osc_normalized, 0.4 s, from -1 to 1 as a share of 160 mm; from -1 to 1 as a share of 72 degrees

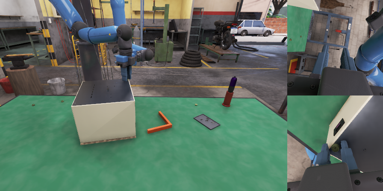R 582 29 213, 0 0 -100, 44 -90 0, 26. L 429 42 277, 0 -100 -1, 0 -1 100, 28. Base. Camera 1262 -284 492, -75 47 -46, 52 85 1

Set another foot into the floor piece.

[-0.006, -0.012, 0.072, 0.000, 0.000, -0.007, 0.28, 0.000, 0.000, 0.000, 0.000, 0.000, 0.000, 0.41, 0.000, 0.000, 0.000]
